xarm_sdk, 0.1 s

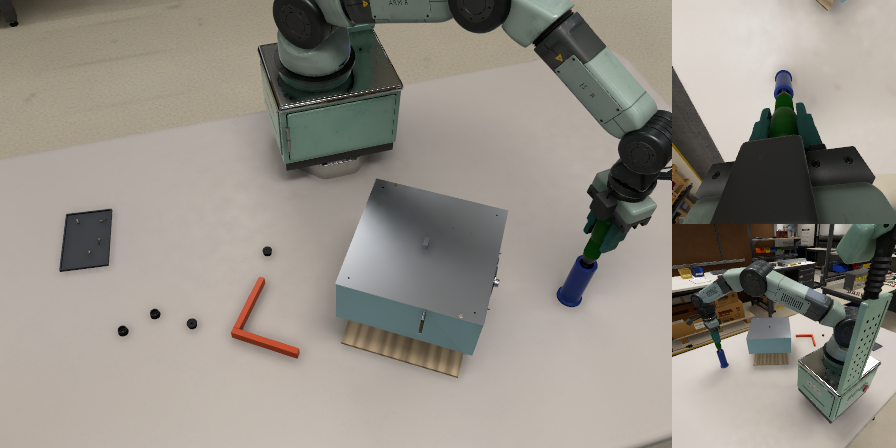R 519 343 197, 0 -1 -100, -99 -13 0, 34. Camera 1046 -285 1085, -60 17 -78, 27 96 0
arm.set_servo_cartesian([519.3, 342.8, 197.4, -180.0, -0.7, -82.7])
arm.set_gripper_position(311)

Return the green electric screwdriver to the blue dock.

arm.set_servo_cartesian([519.3, 342.8, 187.4, -179.9, -0.5, -82.7])
arm.set_gripper_position(3)
